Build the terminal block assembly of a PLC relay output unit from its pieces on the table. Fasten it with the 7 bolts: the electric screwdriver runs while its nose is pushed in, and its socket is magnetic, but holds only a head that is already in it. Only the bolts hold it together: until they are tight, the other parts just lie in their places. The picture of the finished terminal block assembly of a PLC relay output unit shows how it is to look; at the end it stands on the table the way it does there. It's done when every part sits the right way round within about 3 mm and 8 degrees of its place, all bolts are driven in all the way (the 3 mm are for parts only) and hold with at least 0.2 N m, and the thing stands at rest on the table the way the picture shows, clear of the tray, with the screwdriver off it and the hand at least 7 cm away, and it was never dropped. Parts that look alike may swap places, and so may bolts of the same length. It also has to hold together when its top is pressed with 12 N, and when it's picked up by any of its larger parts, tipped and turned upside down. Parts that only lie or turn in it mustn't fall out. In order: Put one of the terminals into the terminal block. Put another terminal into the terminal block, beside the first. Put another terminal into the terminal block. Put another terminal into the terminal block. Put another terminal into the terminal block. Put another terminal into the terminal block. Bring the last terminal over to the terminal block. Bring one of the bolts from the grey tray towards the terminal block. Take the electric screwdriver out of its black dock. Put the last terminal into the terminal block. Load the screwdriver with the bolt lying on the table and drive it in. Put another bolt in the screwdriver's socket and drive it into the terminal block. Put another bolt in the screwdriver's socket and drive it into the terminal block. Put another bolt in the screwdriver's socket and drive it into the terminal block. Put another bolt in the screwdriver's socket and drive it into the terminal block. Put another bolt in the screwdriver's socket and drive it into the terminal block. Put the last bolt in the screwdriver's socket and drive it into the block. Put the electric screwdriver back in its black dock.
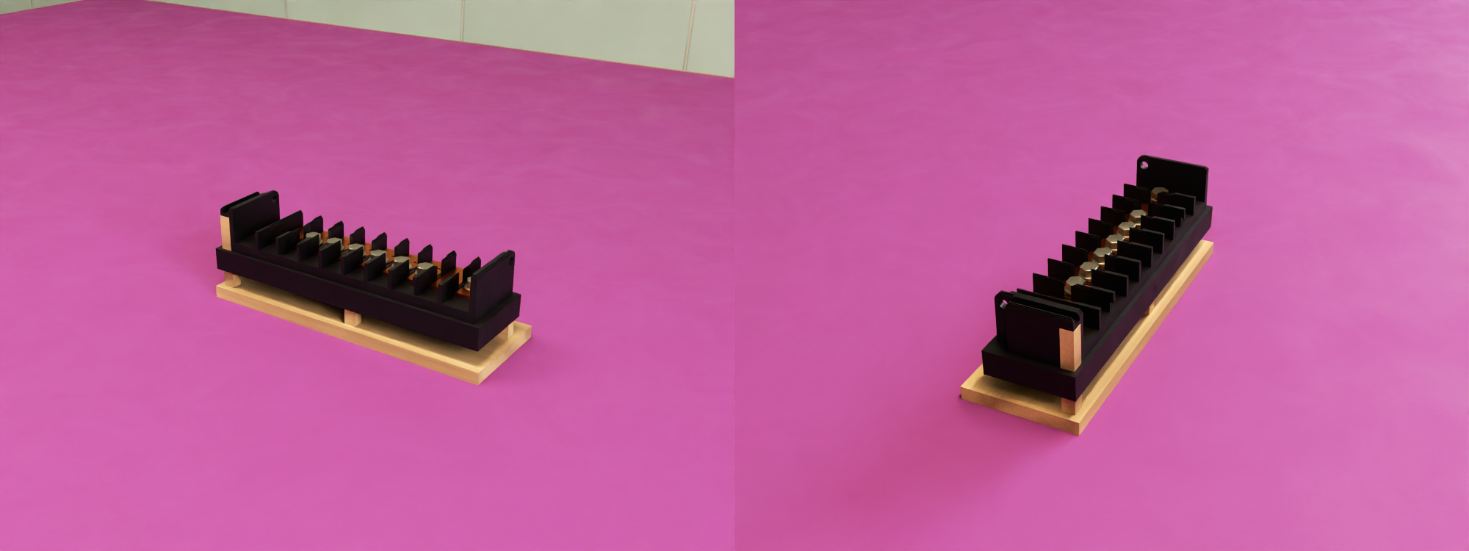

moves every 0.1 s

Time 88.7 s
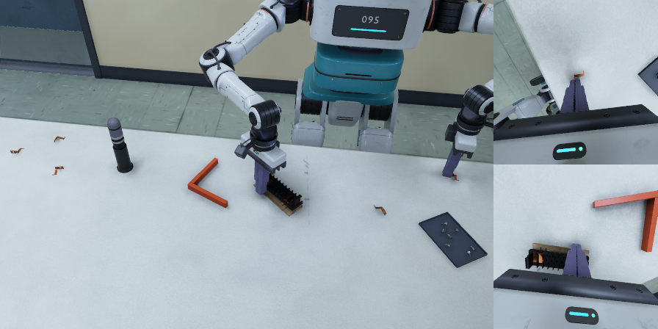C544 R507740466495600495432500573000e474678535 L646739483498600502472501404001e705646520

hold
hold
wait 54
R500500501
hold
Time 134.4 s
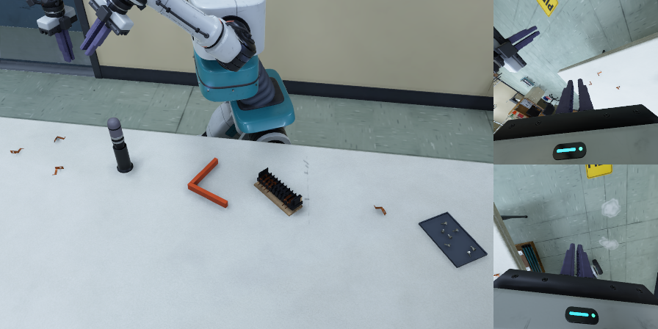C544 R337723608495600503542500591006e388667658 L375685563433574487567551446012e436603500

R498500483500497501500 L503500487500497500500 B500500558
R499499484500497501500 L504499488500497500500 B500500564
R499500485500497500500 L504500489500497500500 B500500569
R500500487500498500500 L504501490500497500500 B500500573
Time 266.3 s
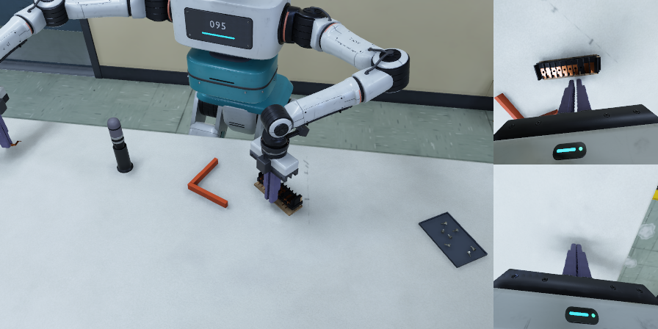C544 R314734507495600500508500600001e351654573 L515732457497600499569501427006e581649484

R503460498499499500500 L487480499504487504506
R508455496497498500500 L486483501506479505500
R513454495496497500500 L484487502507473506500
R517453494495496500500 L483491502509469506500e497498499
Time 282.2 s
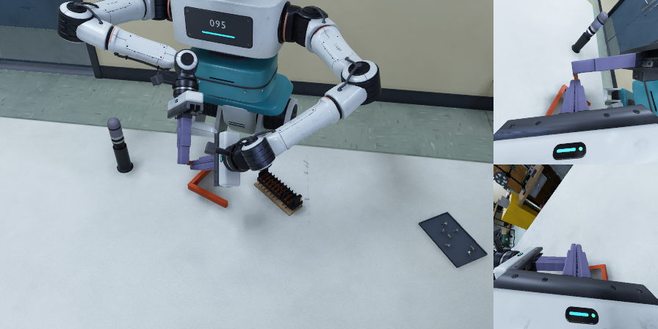C544 R456706458494559419444565552001e385640526 L458711468440563549497437578000e563652475

hold
hold
hold
R501499502
R501498503
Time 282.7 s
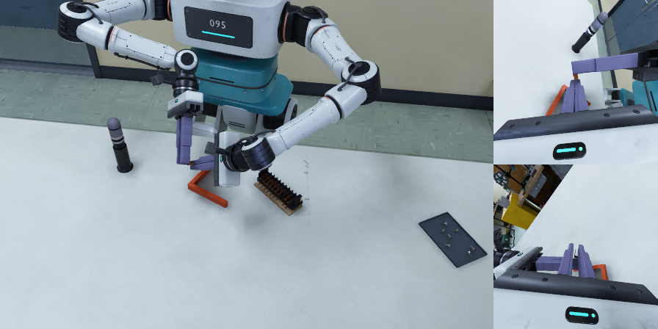C544 R456706458494559419444565552012e385640526 L458711468440563549497437578000e563652475

R501495507 L500500500499500501500
R500492511 L501501500498501501500
R499489514 L505502499494505502500
R500489515 L510502498489509503500
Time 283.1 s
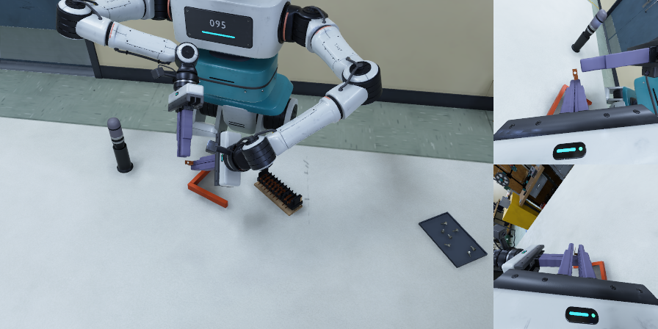C544 R457703463494559419444565551012e384638527 L459711468440564548501441581000e564652476

R501491512 L516503496483514504500
R501493508 L521503495477519505500
R501496505 L523504494475523506500
L524506493475525505500
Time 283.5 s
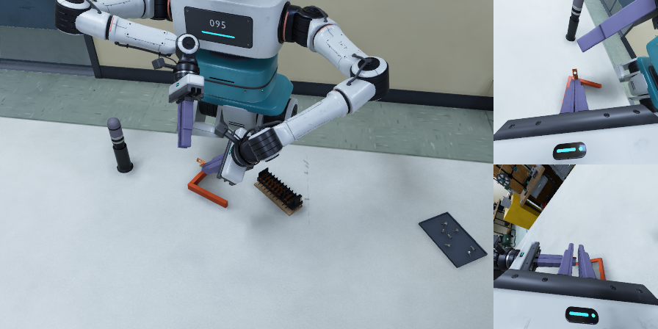C544 R457700467494559419444565551012e384636528 L468713468447574541529470591000e568650477

L524506493476527504500
L524505493476528504500
L524505495477529503500
L524504495478529502500e508493505
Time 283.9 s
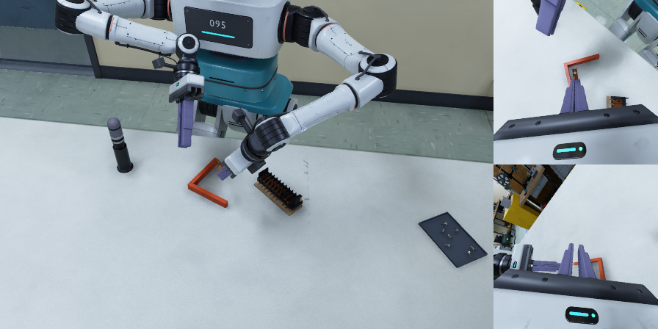C544 R457700467494559419444565551012e384636528 L480716466458585531566505575000e573649479

Re501498501 L524504494479530501500
L524504493481531500500
L524504494482532499500
L524504494483532499500
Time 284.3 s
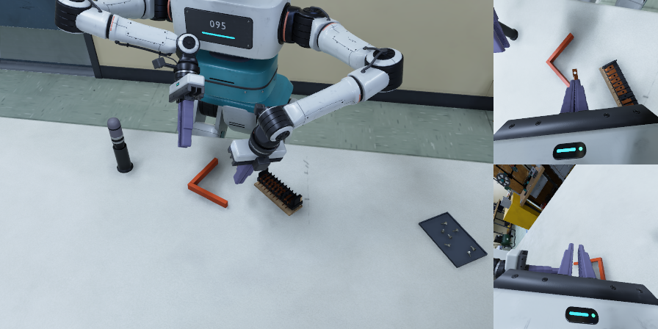C544 R457700467494559419444565552012e384636528 L492719464470593521592523531000e577647482

L525503493484533498500
L526503493485534496500
L525502493486534495500
L524502494487534495500e506495504
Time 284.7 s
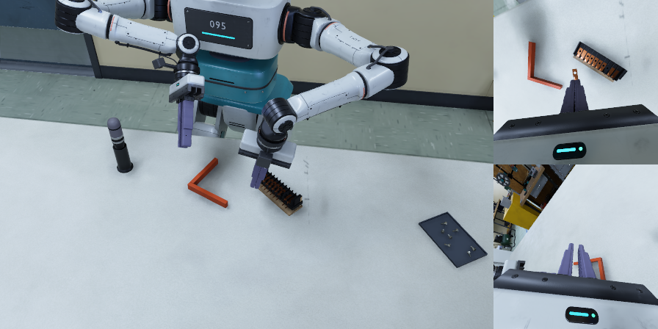C544 R457700467494559419444565552012e384636528 L505721460483598511595519476000e580647483

L524503494489533494500
L524504494491531493500
L520507495493526494500
L515510497495520495500
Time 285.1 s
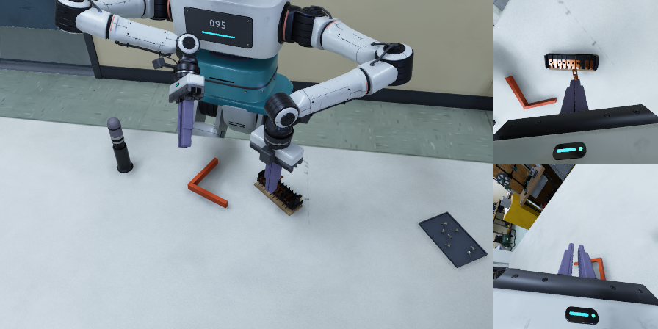C544 R457700467494559419444565551012e384635528 L516723456494600501575505434000e583646485

L510513498497513497500
L505514499498506498500
L502512500499502499500
L500508500
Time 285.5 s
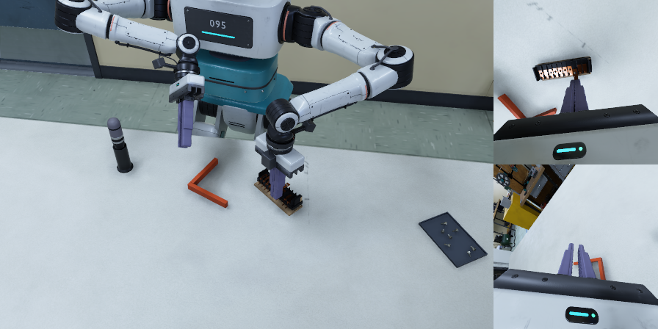C544 R457700467494559419444565552012e384635528 L519728455498600498566500424000e583648485

L500505500
L500503501
hold
hold
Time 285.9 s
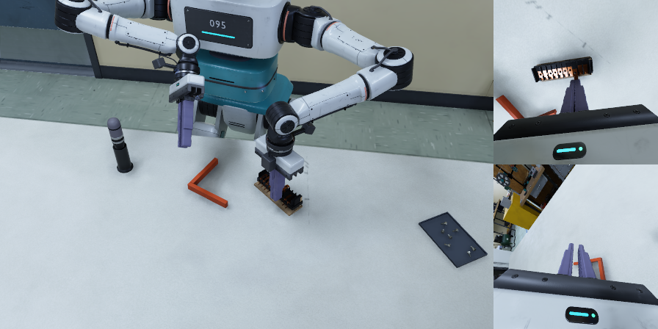C544 R457700467494559419444565552012e384635528 L519730456498600498566500425000e583649485

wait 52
L500502500
L500504500
L500505500
L500504500
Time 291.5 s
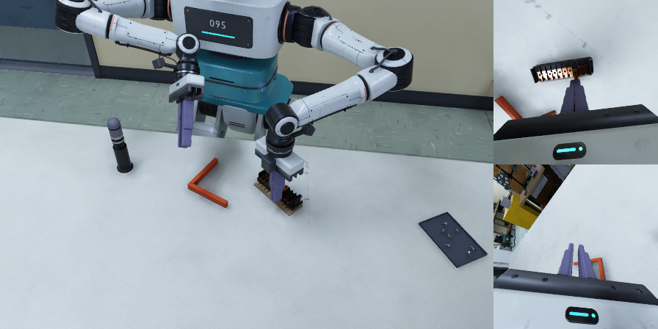C544 R457700467494559419444565552012e384635528 L519731456498600498566500425000e583649485

L499503500
L499503499
L499502500
L500501501
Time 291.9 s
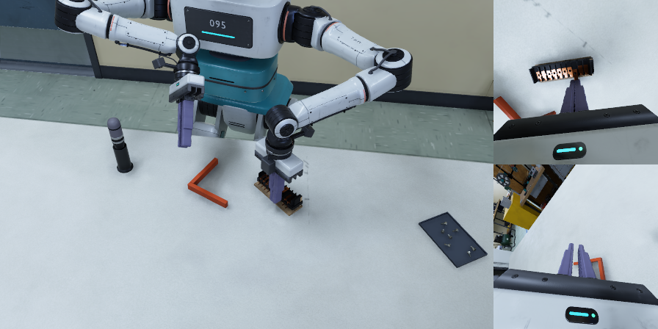C544 R457700467494559419444565552012e384635528 L519732455498600498566500425000e583649485

L501501500
L501502499
L501503500
L501504501
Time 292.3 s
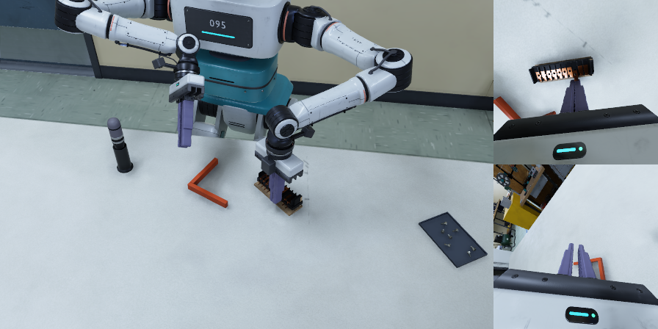C544 R457700467494559419444565552012e384635528 L519733455498600498566500425000e583650485

L501506501
L501506501
L501505501e500498501
L500504501
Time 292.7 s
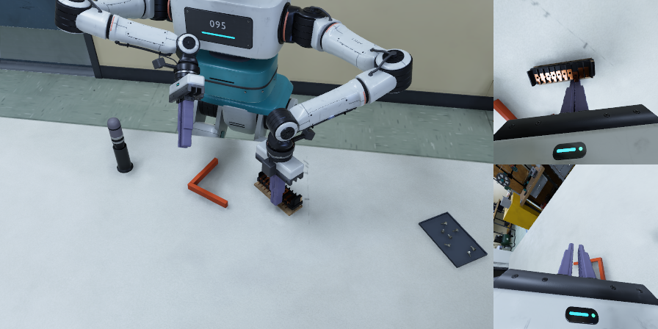C544 R457700467494559420444565552012e384636528 L520735456498600498566500425000e583650485

hold
L499500500
hold
L500501499
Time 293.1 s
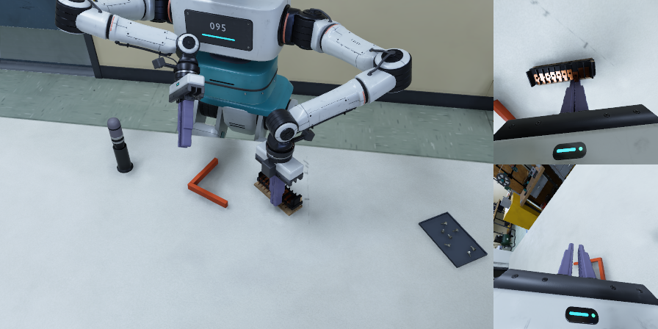C544 R457700467494559419444565552012e384636529 L519736456498600498566500425000e583650485

L500502500
L500503501
hold
L501502500
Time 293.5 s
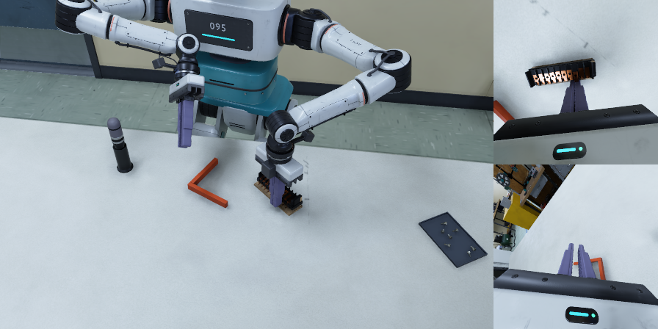C544 R457700467494559419444565552012e384636529 L519736456498600498566500425000e583650485

hold
L500500500
hold
hold
L500500500
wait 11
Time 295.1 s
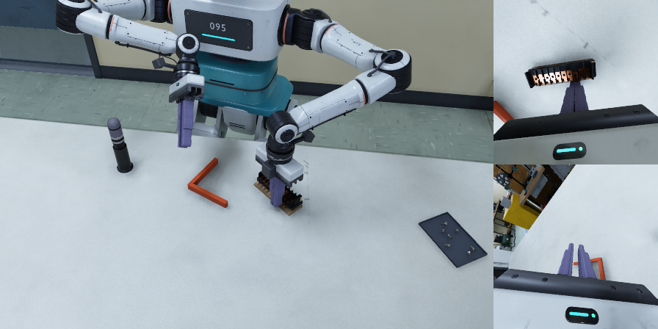C544 R457700467494559419444565552012e384636529 L520737456498600498566500425000e583650485

hold
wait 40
L500498500
L500496499
L499494499
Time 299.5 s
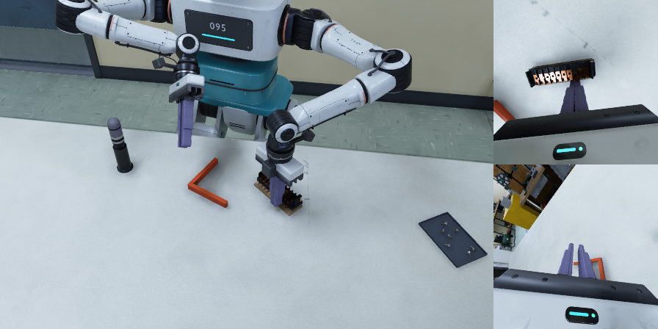C544 R457700467494559419444565552012e384636529 L520736456498600498566500425000e583650485

L498493499500499500500
L495491497
L491491494
L484496488
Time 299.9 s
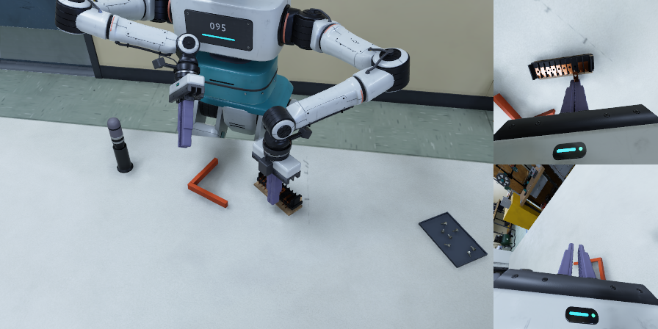C544 R457700467494559419444565552012e384636529 L516732454498600498566500425000e581649484

L478501483
L478507481501500500500
L481510482
L487511488500500500500
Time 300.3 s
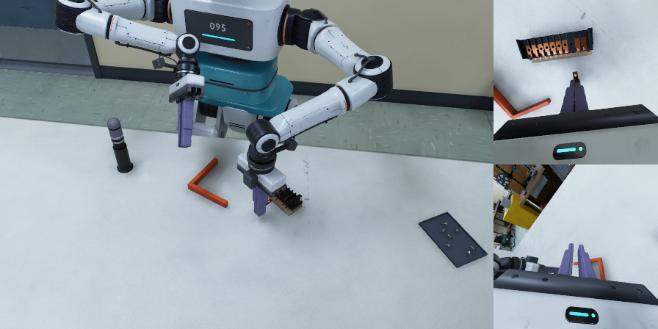C544 R457700467494559419444565552012e384636529 L507735446498600500566501425000e570650478

L493510493
L498509497
L501508499
L501506500
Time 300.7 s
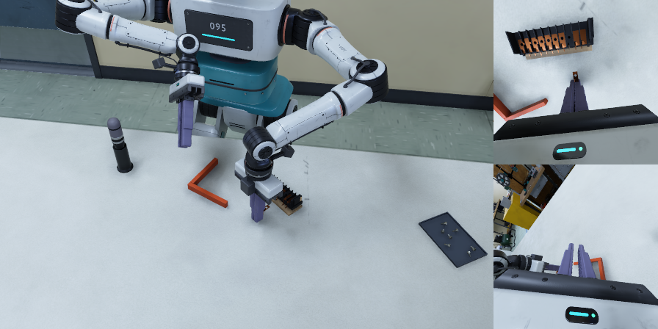C544 R457700467494559419444565552012e384636529 L507739445498600499566501425000e567652477

L501504499500500500530
hold
L500501500
hold
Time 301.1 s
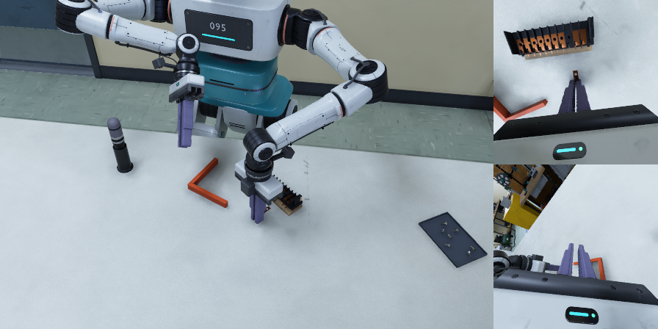C544 R457700467494559419444565551012e384636529 L506740445498600500566501425016e567653477

hold
hold
hold
hold
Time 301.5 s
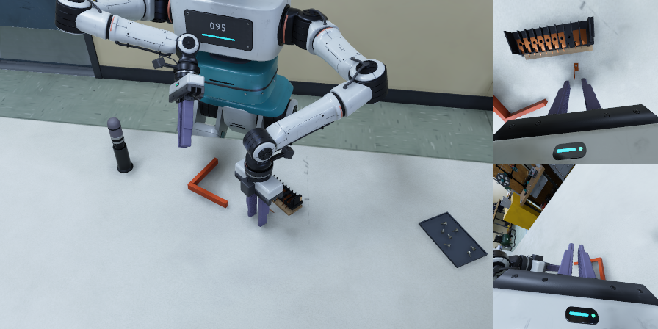C544 R457700467494559419444565552012e384636529 L507740445498600499566501425030e567653477

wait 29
L501500499
L501496499
L500490500
L499483501
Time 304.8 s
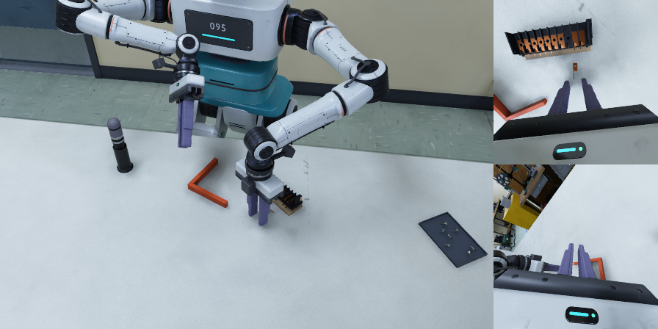C544 R457700467494559419444565552012e384636529 L507738444498600499566501425030e568652477

L500479501e501488502
L499477500
L499479500
L500485500
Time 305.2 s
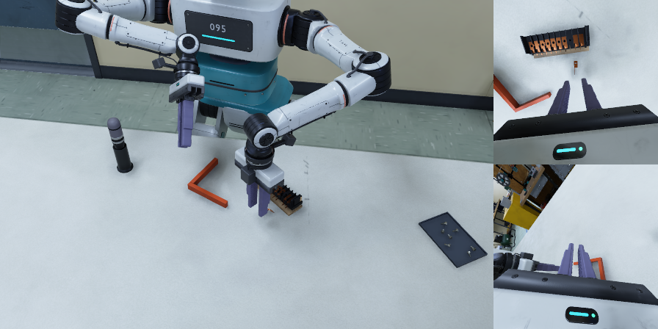C544 R457700467494559419444565552012e384636529 L507728445498600499566501425030e568647478

L500491500
hold
hold
hold
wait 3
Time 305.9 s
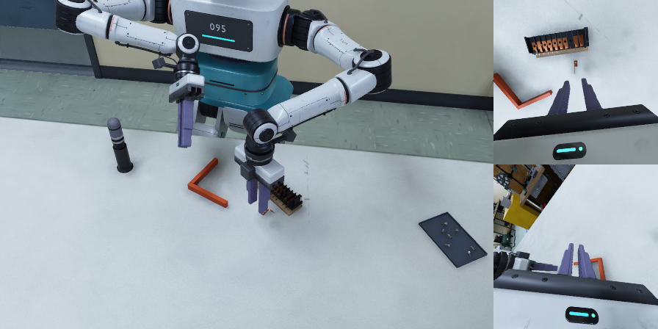C544 R457700467494559419444565552012e384636529 L507726445498600499566501425030e569646478

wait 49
R500497500 L500497500
R500491500 L500491500
R500481500 L500481499
R500470500 L499470500
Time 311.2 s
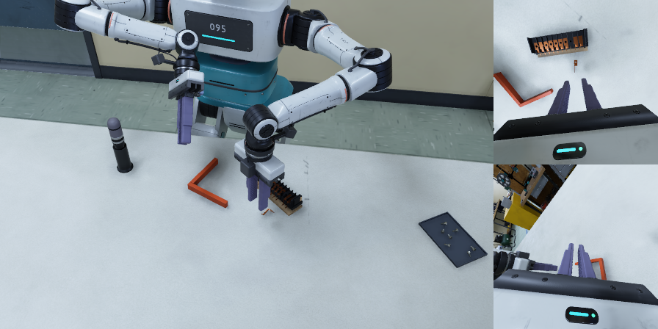C544 R457695467494559419444565551012e383634530 L507721444498600499566501425030e569645479

R500463500 L499461500
R501460499 L499454499
R500465499 L500449499e495477504
R499475500 L501447500
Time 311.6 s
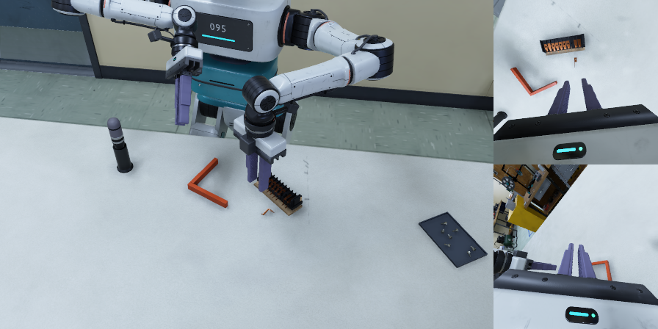C544 R457679467494559420444565552012e383626535 L506702444498600499566501425030e568637480

R499486500 L501449500
R499494500 L500454500
R500499500 L500461501
L500470502
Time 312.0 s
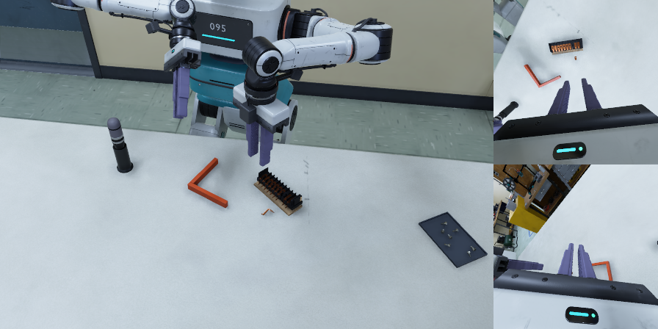C544 R457675467494559419444565552012e382624536 L506681444498600499566501425030e565629482

L501482501
L500493500
hold
L500500500
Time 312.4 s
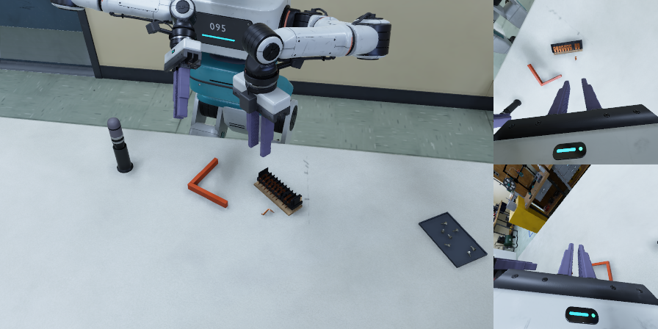C544 R457675467494559419444565552012e382624536 L507676445498600499566501425030e564627483

hold
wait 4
R499500500 L499500500 B500500496
R496500501501501500500 L495500499500501500500 B500500489
R491500503501502500500 L489500499500502499500 B500500481
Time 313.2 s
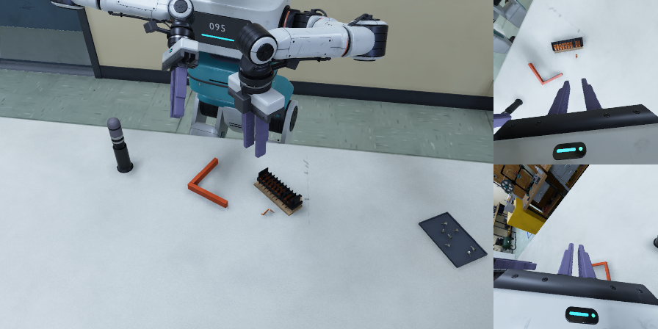C544 R455676468493560420445564553012e381624538 L504676444498600499565501424030e562627481

R488499503500503500500 L485500499500503499500e487495498 B500500473
R487500504499503500500 L484500500500503500500 B500500466
R488500505500503500500 L484500500500503500500 B500500459
R488500506500504500500 L485501500500503500500 B500500452
